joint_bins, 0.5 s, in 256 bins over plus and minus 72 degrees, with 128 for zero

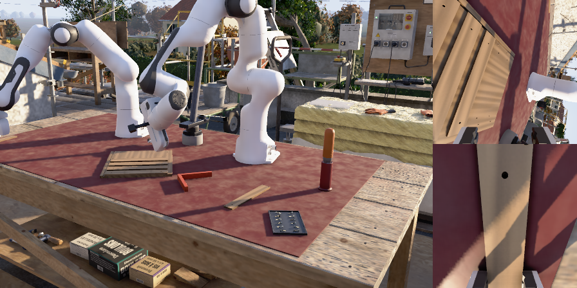R joints -39 44 -3 105 4 32 -51, 534 -785 775, 0 0 -100, 11 -99 0, 34. L joints 6 7 22 148 77 52 -59, 382 62 905, -27 -76 -59, -21 -55 81, 55. Camera 1625 1195 1341, -80 -52 -28, -55 84 1

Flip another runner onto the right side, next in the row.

128 128 128 128 128 128 128 0 120 135 114 134 160 171 105 176
